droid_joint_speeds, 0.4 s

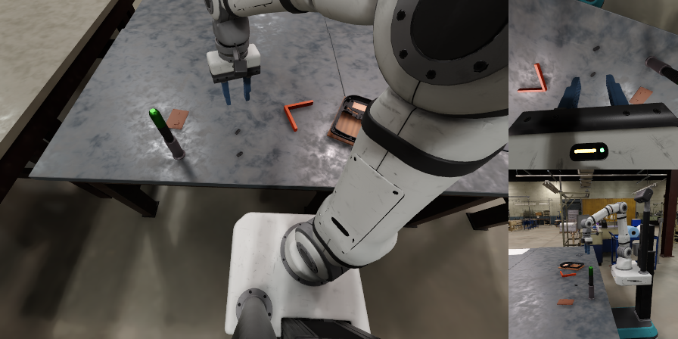R joints -31 3 111 0 66 11, 414 215 273, 0 0 -100, -35 94 0, 41. Torso joints 405. Base. Camera -12 153 658, 48 2 -88, 4 -100 0

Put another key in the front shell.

[-0.05, 0.18, 0.28, 0.00, -0.45, -0.19, 0.63, 0.000, 0.000, 0.000, 0.000]
